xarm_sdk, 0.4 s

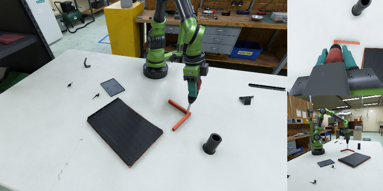R 400 -66 167, 21 13 -97, 50 -87 -1, 41. Camera 678 -441 542, -65 33 -69, 47 88 -2
arm.set_servo_cartesian([399.7, -66.2, 166.9, -179.5, -14.1, 29.9])
arm.set_gripper_position(367)

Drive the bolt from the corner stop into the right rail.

arm.set_servo_cartesian([400.5, -64.7, 165.7, -179.8, -13.9, 22.4])
arm.set_gripper_position(277)
